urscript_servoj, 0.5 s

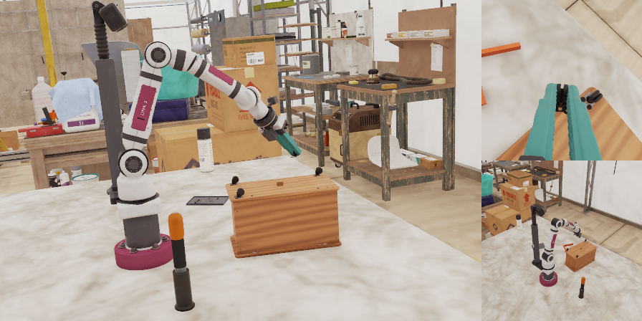R joints 2 13 113 38 23 94, 492 38 248, 62 21 -76, 56 -79 24, 11. Camera -60 -1504 608, 23 95 -22, 96 -25 -8
servoj([0.0426, 0.2355, 1.9724, 0.6709, 0.4071, 1.6453])
rq_move(221)

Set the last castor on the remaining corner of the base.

servoj([0.2047, 0.2816, 2.0366, 1.6223, 0.2433, 1.0401])
rq_move(255)
